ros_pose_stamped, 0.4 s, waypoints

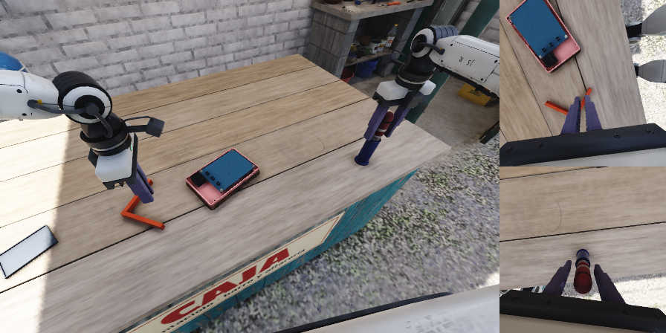R 561 -506 127, 0 0 -100, 2 -100 0, 56. L 468 172 128, 0 0 -100, -99 -11 0, 11. Base. Camera 146 -15 556, 64 -13 -76, -20 -98 0
right_pose: {position: {x: 0.5610, y: -0.5058, z: 0.1267}, orientation: {x: 1.000, y: 0.010, z: 0.002, w: 0.002}}
right_gripper: {position: 0.0559}
left_pose: {position: {x: 0.4677, y: 0.1722, z: 0.1281}, orientation: {x: -0.744, y: 0.669, z: 0.002, w: 0.000}}
left_gripper: {position: 0.0110}
base: {forward: 0.0000, left: 0.0000, turn_left: 0.000}

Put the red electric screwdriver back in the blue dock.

right_pose: {position: {x: 0.5610, y: -0.5055, z: 0.1322}, orientation: {x: 1.000, y: 0.010, z: 0.001, w: 0.002}}
left_pose: {position: {x: 0.4676, y: 0.1723, z: 0.1283}, orientation: {x: -0.744, y: 0.669, z: 0.001, w: 0.000}}
base: {forward: 0.0000, left: 0.0001, turn_left: 0.000}
